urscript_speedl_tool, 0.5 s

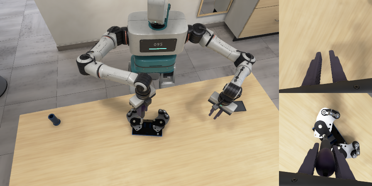R 7 873 449, -1 100 -1, 74 1 67, 34. L 418 965 467, 0 100 0, -73 0 68, 20. Base. Camera 1114, -1 84 54, 100 1 0

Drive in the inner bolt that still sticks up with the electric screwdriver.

speedl(in_tool([-0.042, 0.107, -0.021, -0.01, -0.02, 0.00]), a=5) # right
rq_move(206) # right
speedl(in_tool([0.000, 0.000, 0.000, 0.00, 0.00, 0.00]), a=5) # left
rq_move(214) # left
set_base([0.000, 0.000, 0.000])
